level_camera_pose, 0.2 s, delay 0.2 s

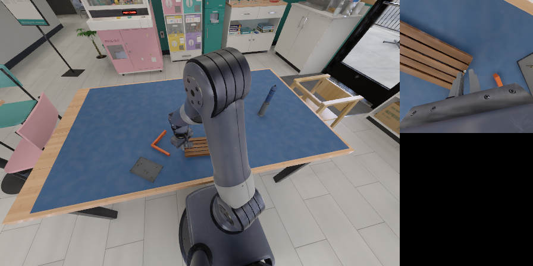R -86 631 377, 1 100 0, -66 0 -75, 15. Base. Camera 687, 0 80 60, 100 0 0
R478658344501600500434500425015 B500500500

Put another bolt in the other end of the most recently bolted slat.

R472653340507600500480501402012
